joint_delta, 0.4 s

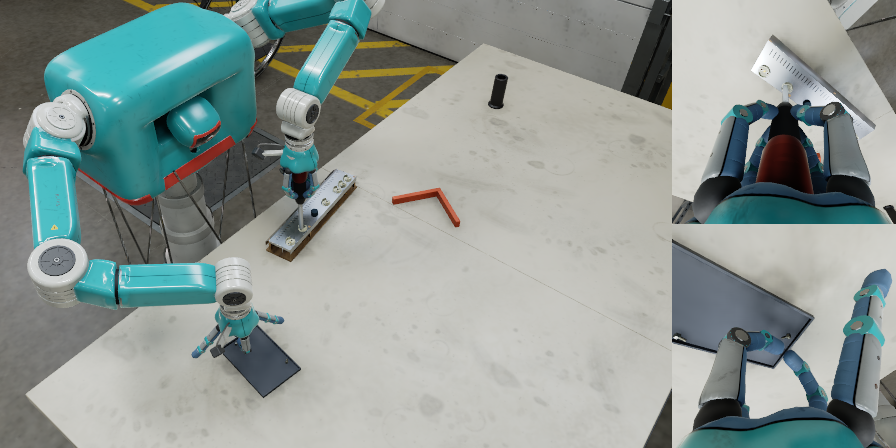R joints 63 51 -67 88 -96 84 72, 474 -248 22, -13 6 -99, -90 40 14, 5, tips 0 -9 111, 92 0 112, 0 9 111, -92 0 112. L joints 116 39 -105 112 -70 57 -94, 376 64 162, 1 -4 -100, -100 1 -1, 22, tips 0 19 121, 18 0 122, 0 -17 121, -18 0 121. Torso joints 395. Base. Camera 1098 -713 1091, -45 56 -70, 78 63 0

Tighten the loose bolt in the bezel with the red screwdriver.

R500500500501500500501501t500500499i504500496m500501499r496500496 L499497502495502502498485t499478486i469502478m496530479r532502477 B500500500
